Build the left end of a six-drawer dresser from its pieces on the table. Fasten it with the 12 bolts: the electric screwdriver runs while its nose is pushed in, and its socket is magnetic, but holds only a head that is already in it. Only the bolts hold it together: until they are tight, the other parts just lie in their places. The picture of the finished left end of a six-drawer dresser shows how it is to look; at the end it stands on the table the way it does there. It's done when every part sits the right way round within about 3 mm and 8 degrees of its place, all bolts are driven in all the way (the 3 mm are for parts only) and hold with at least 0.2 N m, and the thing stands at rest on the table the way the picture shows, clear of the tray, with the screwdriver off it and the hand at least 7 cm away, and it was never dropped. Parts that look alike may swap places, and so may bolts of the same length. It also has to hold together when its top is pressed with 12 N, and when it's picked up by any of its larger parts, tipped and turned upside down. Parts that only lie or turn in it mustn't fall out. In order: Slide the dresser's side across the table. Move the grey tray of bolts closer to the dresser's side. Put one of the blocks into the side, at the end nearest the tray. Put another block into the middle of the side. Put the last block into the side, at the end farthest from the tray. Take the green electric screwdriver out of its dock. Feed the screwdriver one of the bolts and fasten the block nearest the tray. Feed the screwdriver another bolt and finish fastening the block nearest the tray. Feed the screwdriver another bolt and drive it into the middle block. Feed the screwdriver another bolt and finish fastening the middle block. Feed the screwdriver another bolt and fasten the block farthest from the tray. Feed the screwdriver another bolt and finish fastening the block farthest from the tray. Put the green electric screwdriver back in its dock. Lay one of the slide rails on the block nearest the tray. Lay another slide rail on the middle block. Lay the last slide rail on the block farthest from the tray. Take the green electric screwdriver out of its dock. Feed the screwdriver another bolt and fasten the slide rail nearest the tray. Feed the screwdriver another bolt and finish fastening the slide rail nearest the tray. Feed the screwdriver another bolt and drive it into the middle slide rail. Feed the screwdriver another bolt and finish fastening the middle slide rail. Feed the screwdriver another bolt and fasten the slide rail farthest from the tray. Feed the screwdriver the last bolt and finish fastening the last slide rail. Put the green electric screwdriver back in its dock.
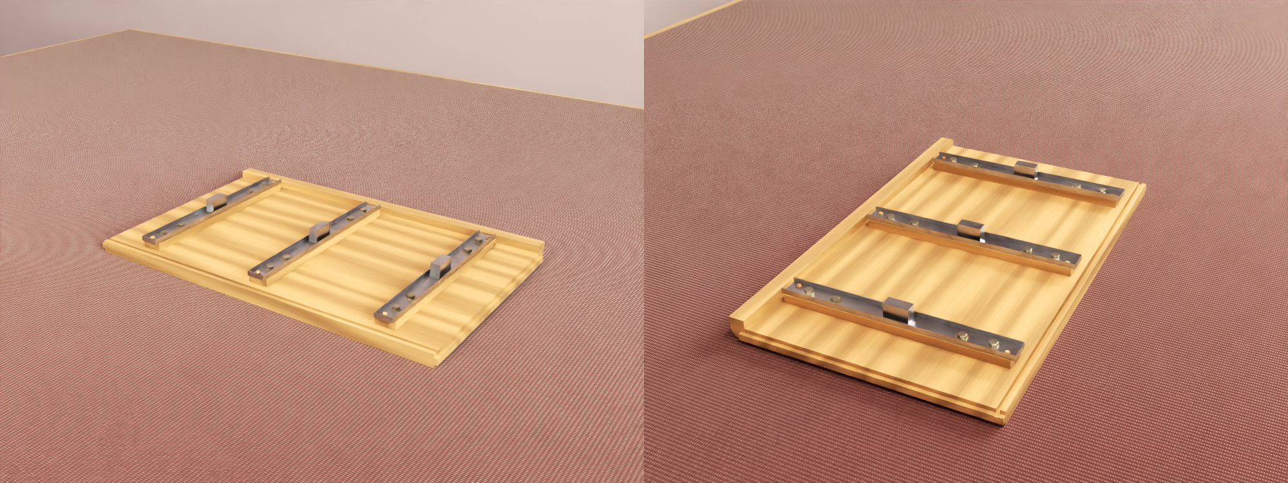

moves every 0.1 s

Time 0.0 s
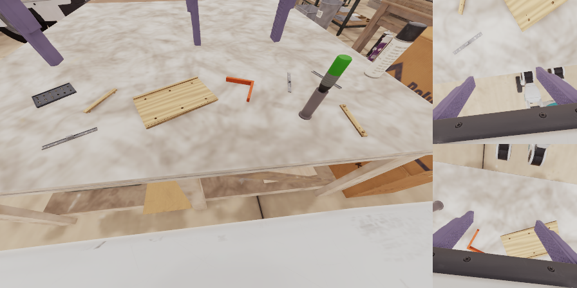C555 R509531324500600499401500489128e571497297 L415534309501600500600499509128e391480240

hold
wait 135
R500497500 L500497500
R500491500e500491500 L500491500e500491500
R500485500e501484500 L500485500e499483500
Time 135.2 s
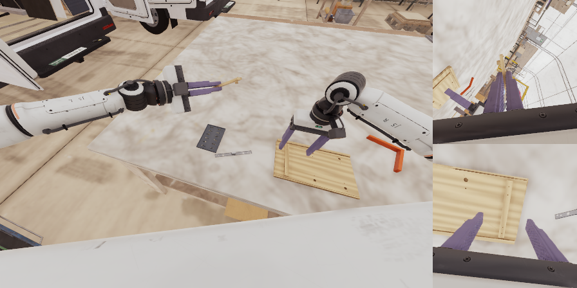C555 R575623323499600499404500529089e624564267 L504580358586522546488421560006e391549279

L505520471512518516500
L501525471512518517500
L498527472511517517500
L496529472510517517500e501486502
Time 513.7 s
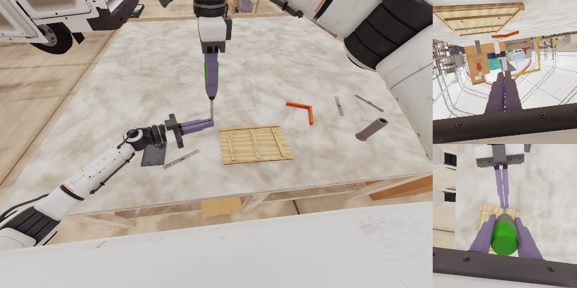C555 R497571344498600500486500599037e561522308 L497605343592509537463498593003e399593253

hold
hold
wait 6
L500499500
L500502500
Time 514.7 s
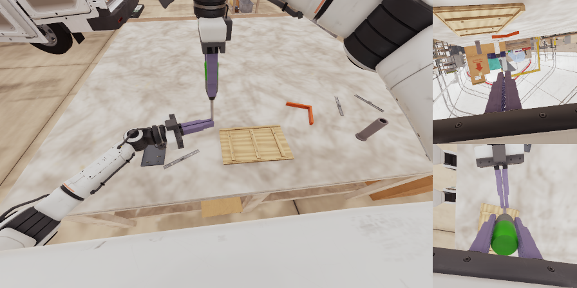C555 R497571344498600500486500599037e561522308 L497605343592509537463498593003e399593253

L500504499
hold
L499503500500500500514
L499502500500500500507
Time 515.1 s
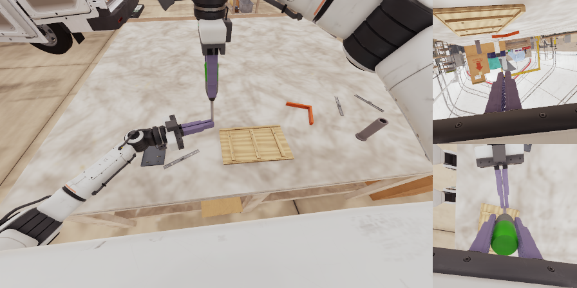C555 R497572344498600500486500599037e561522308 L498606342592508537463498593003e399594253

hold
hold
L500501500500500500497
L500503500
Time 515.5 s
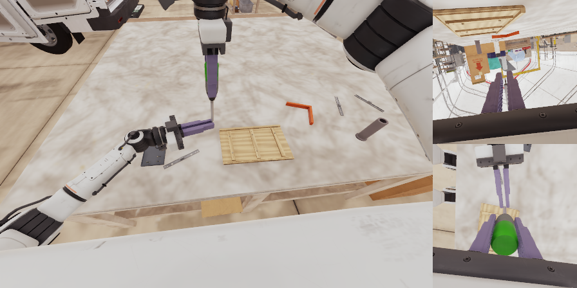C555 R497572344498600500486500599037e561522308 L497607342592508537463499593009e400594253

L500506500
L500510500500500500497
L501511500
L501509499
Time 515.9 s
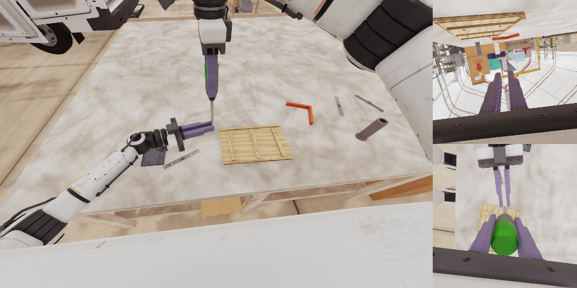C555 R497572344498600500486500599037e561522308 L497610343592508537463499593011e401596252

L500506499
L500503500500500501497
hold
L500500500500500500504
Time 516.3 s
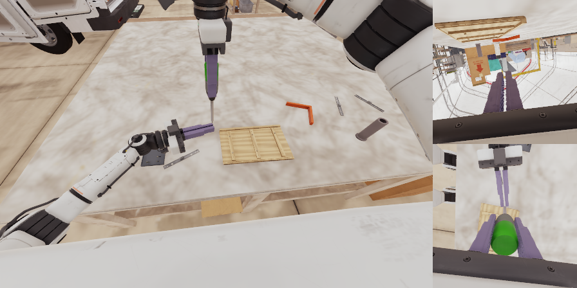C555 R497572344498600500486500599037e561522308 L498612342592508537463498593005e402596252

hold
L500500500
hold
hold
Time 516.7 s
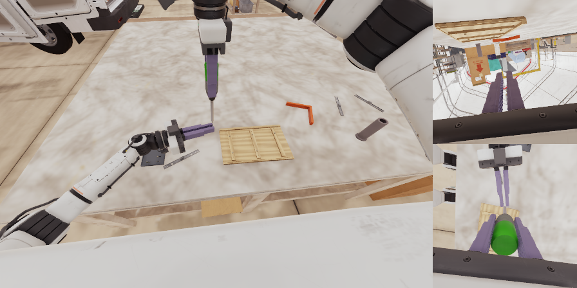C555 R497572344498600500486500599037e561522308 L498612342592508537463499593008e402596252

hold
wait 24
R504499499 L498499499
R509501498 L496499499
R518505497 L492499497
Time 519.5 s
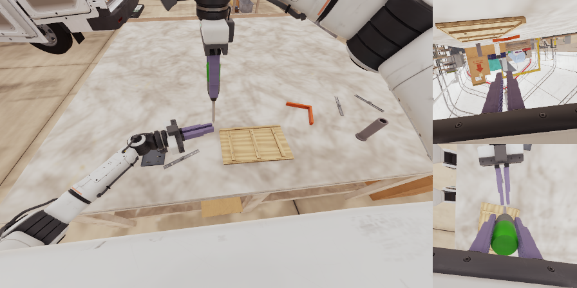C555 R499572343498600500486500599037e563523308 L497612342592508537463499593008e402596252

R528508497 L488499494
R538511496 L484498492
R545513495 L483498491
R548515494 L485498493
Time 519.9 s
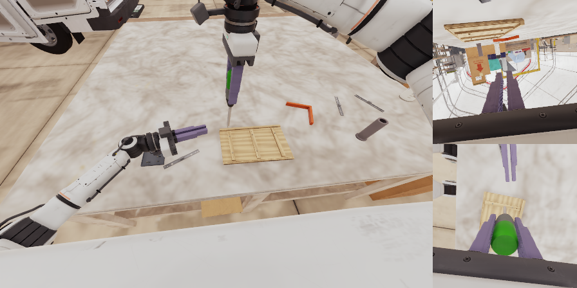C555 R515577342497600500486499599037e580527306 L490611339592508537463499593008e397595247

R548515493 L488498495
R549515494 L492499497
R549515494
R549515494
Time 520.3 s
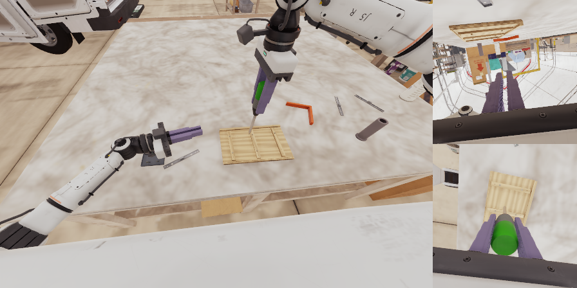C555 R537585339497600500486499599037e599532299 L486611338592508537463499593008e395594245

R549515495
R549515495
R548515494
R544514495
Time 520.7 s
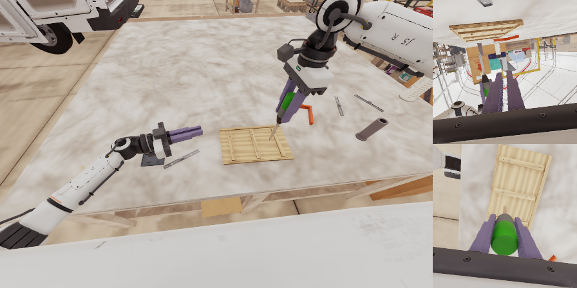C555 R559592336497600500486500599037e615536287 L486611338592508537463499593008e395594246

R538513495
R527511496
R516508498
R508505499
